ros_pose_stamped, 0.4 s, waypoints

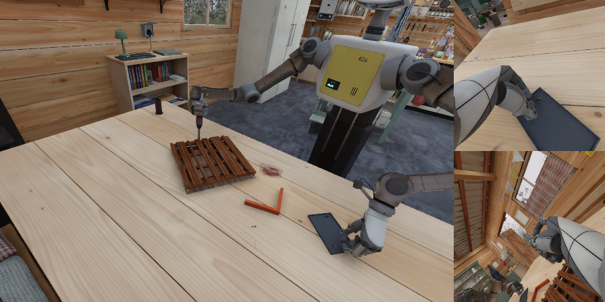R 657 -249 233, -34 93 15, 91 28 30, 0, tips 25 84 119, 25 83 98, 6 40 69, -12 34 65. L 547 405 24, 12 -33 -94, -69 -70 15, 0, tips 18 -41 122, 19 -61 124, 7 -47 80, -11 -43 71. Base. Camera 1104 475 605, -50 -65 -57, -83 55 9
right_pose: {position: {x: 0.6568, y: -0.2494, z: 0.2331}, orientation: {x: -0.285, y: -0.586, z: -0.526, w: 0.547}}
right_gripper: {position: 0.0000}
right_thumb: {thumb_x: 0.0253, thumb_y: 0.0835, thumb_z: 0.1194}
right_index: {index_x: 0.0255, index_y: 0.0827, index_z: 0.0975}
right_middle: {middle_x: 0.0060, middle_y: 0.0398, middle_z: 0.0689}
right_ring: {ring_x: -0.0116, ring_y: 0.0344, ring_z: 0.0649}
left_pose: {position: {x: 0.5472, y: 0.4055, z: 0.0242}, orientation: {x: 0.915, y: -0.362, z: 0.120, w: 0.131}}
left_gripper: {position: 0.0000}
left_thumb: {thumb_x: 0.0180, thumb_y: -0.0406, thumb_z: 0.1222}
left_index: {index_x: 0.0192, index_y: -0.0611, index_z: 0.1240}
left_middle: {middle_x: 0.0069, middle_y: -0.0471, middle_z: 0.0802}
left_ring: {ring_x: -0.0109, ring_y: -0.0431, ring_z: 0.0710}
base: {forward: 0.0000, left: 0.0000, turn_left: 0.000}

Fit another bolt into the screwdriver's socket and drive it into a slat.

right_pose: {position: {x: 0.6569, y: -0.2500, z: 0.2280}, orientation: {x: -0.284, y: -0.576, z: -0.530, w: 0.555}}
right_gripper: {position: 0.0005}
right_thumb: {thumb_x: 0.0282, thumb_y: 0.0961, thumb_z: 0.1089}
right_index: {index_x: 0.0252, index_y: 0.0769, index_z: 0.0957}
right_middle: {middle_x: 0.0058, middle_y: 0.0411, middle_z: 0.0658}
right_ring: {ring_x: -0.0123, ring_y: 0.0367, ring_z: 0.0610}
left_pose: {position: {x: 0.5482, y: 0.4052, z: 0.0188}, orientation: {x: 0.916, y: -0.361, z: 0.119, w: 0.130}}
left_thumb: {thumb_x: 0.0185, thumb_y: -0.0404, thumb_z: 0.1222}
left_index: {index_x: 0.0192, index_y: -0.0608, index_z: 0.1239}
left_middle: {middle_x: 0.0068, middle_y: -0.0473, middle_z: 0.0799}
left_ring: {ring_x: -0.0109, ring_y: -0.0431, ring_z: 0.0711}
